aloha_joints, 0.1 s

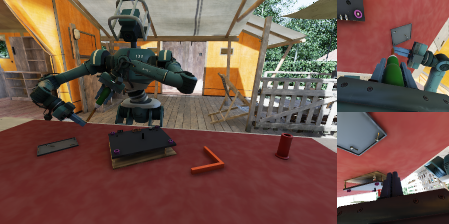R joints 53 53 -65 97 112 -75 102, 408 -151 81, -24 67 -70, -94 -34 0, 2. L joints 73 26 -71 121 70 -74 112, 380 -55 201, 20 -55 -81, 28 -76 59, 34. Torso joints 345. Base. Camera 1069 346 370, -95 -11 -30, -12 99 2
[1.275, 0.451, -1.241, 2.111, 1.214, -1.283, 1.947, 0.31, 0.931, 0.927, -1.127, 1.694, 1.962, -1.306, 1.788, 0.02, 0.345, 0.000, 0.000, 0.000]

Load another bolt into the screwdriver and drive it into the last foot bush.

[1.272, 0.441, -1.246, 2.118, 1.202, -1.285, 1.962, 0.00, 0.931, 0.927, -1.127, 1.694, 1.962, -1.306, 1.788, 0.00, 0.345, 0.000, 0.000, 0.000]
